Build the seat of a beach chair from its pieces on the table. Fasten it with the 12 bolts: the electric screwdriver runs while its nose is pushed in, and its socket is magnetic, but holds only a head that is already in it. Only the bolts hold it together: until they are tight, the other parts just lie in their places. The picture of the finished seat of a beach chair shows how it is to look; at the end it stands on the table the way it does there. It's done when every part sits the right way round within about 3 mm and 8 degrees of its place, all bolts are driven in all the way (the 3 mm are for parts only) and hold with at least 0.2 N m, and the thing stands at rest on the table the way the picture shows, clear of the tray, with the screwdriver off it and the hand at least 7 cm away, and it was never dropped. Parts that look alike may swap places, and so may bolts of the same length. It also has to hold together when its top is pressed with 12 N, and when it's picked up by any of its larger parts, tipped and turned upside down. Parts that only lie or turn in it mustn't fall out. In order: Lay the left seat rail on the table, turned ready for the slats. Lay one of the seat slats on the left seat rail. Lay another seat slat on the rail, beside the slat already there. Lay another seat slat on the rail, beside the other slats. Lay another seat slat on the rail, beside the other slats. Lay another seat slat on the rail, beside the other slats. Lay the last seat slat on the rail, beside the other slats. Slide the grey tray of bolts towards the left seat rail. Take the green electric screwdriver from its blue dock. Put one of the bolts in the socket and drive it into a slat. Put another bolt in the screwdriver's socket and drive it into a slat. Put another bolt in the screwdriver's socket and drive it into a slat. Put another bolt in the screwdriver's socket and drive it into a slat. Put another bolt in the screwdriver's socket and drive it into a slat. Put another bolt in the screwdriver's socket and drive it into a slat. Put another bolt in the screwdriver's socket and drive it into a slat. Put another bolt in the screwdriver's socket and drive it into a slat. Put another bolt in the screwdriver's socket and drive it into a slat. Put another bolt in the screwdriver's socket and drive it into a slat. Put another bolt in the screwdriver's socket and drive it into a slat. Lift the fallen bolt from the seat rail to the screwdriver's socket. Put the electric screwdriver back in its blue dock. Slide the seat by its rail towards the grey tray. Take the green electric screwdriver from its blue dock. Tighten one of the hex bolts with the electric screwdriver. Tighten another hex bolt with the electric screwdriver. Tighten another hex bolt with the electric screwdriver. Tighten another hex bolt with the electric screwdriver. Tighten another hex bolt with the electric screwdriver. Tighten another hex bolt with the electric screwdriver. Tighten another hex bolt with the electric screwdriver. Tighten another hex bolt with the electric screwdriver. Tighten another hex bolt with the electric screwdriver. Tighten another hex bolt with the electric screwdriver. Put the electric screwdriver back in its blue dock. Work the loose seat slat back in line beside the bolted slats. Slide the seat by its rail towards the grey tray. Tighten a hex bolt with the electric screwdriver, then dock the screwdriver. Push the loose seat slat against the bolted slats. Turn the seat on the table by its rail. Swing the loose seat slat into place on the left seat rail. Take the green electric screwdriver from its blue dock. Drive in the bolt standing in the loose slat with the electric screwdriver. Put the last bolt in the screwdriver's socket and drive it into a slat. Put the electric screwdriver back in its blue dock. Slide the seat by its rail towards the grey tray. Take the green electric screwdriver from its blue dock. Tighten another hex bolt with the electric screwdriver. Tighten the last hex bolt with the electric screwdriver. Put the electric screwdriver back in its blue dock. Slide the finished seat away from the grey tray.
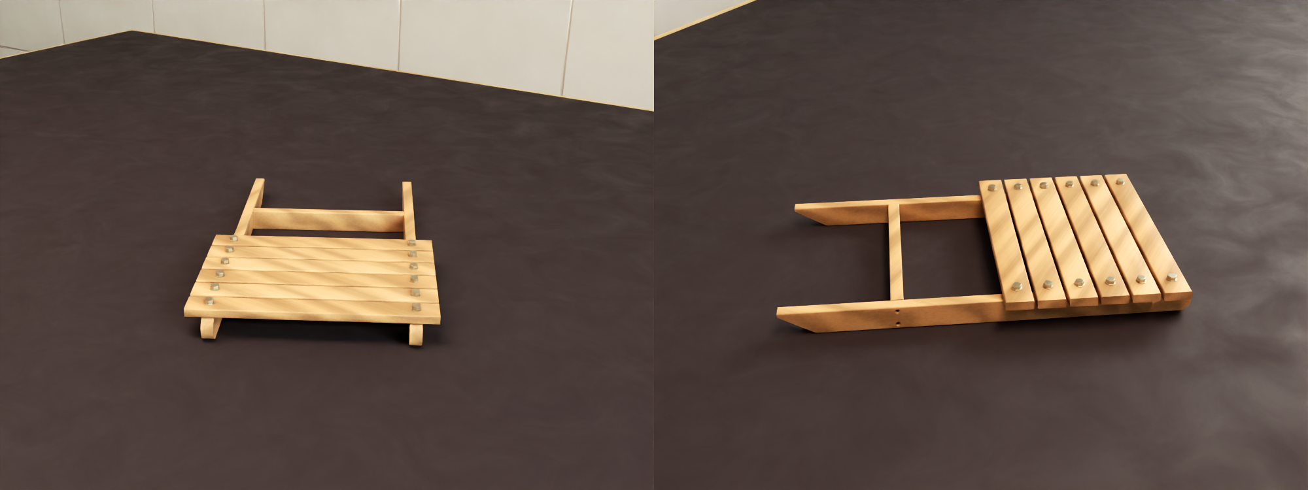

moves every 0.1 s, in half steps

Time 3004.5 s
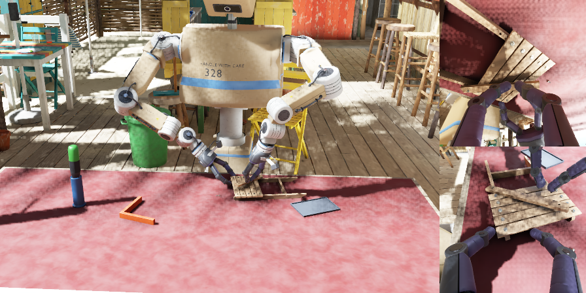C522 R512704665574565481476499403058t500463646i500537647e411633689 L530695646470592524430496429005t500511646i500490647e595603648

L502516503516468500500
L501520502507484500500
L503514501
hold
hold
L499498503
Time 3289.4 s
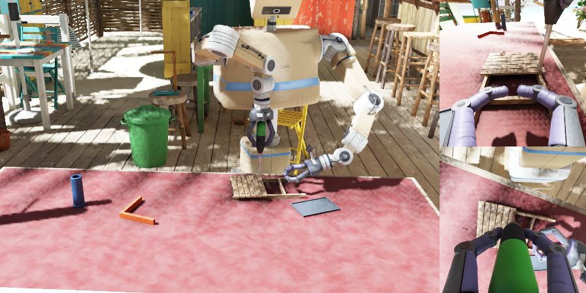C522 R541669670500600499597500524028t500478645i500522646e504568647 L563697653406534493493500600012t500515630i500486630e650639701

R498504501
R498506501
hold
R498504501
hold
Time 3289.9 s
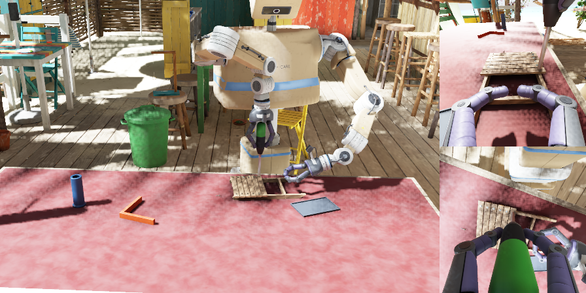C522 R541670670500600499597500524028t500478645i500522646e504569647 L563697653406534493493500600012t500515630i500486630e650639701

R499502503
hold
hold
R499500503
R499498503
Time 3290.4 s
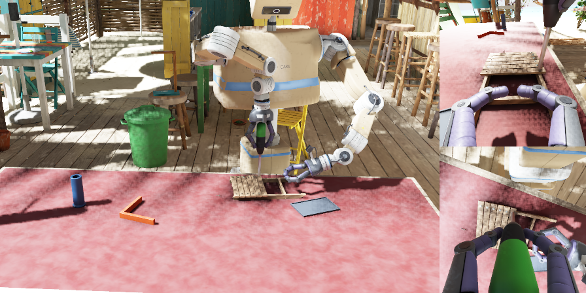C522 R541670670500600499597500524028t500478645i500522646e504569647 L563697653406534493493500600012t500515630i500486630e650639701

hold
R499496503
hold
hold
hold
hold
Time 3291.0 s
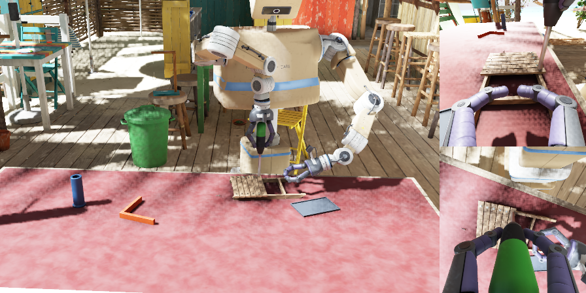C522 R541670670500600499597500524028t500478645i500522646e504569647 L563697653406534493493500600012t500515630i500486630e650639701

hold
hold
hold
hold
hold
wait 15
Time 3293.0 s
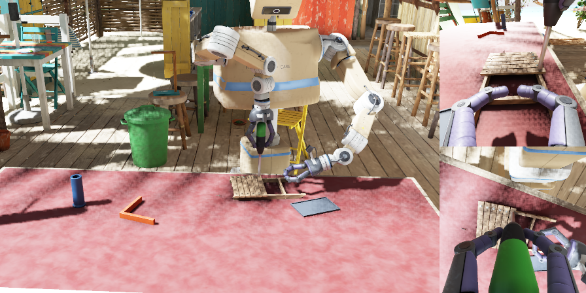C522 R541670670500600499597500524028t500477645i500522646e504569647 L563697653406534493493500600012t500515630i500486630e650639701

hold
hold
hold
hold
hold
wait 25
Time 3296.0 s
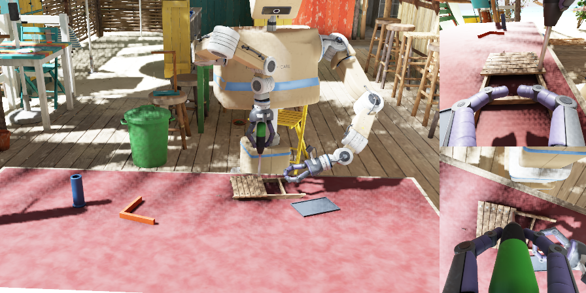C522 R541670670500600499597500524028t500478645i500522646e504569647 L563697653406534493493500600012t500515630i500486630e650639701

hold
hold
hold
hold
hold
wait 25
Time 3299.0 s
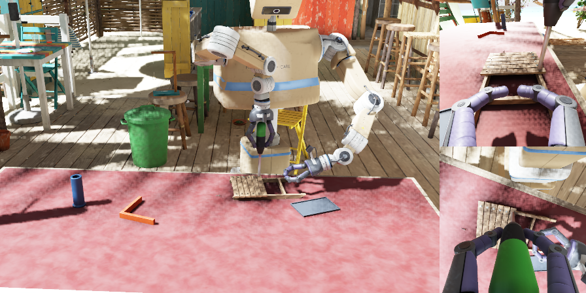C522 R541670670500600499597500524028t500478645i500522646e504569647 L563697653406534493493500600012t500515630i500486630e650639701

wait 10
R499500503
R499504503
R499506503
hold
R498504501
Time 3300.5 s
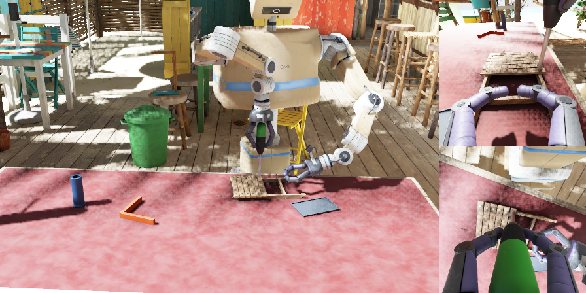C522 R541670670500600499597501524028t500478645i500522646e505570647 L563697653406534493493500600012t500515630i500486630e650639701

hold
hold
hold
R499502503
hold
